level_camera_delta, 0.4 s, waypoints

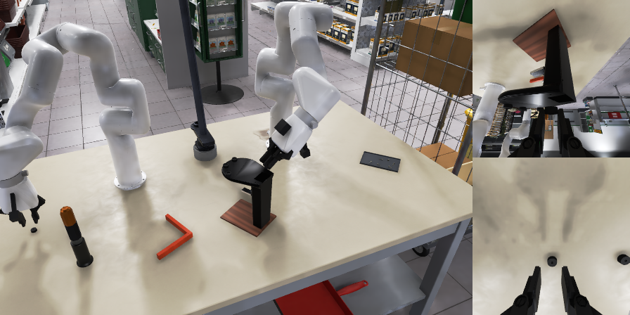R -700 791 867, 1 100 0, -93 1 -36, 30. L 86 613 910, -66 71 -25, 36 0 -93, 18. Camera 856, -1 55 83, 100 3 0

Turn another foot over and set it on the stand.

R500503500500500500500 L500500500500500500494
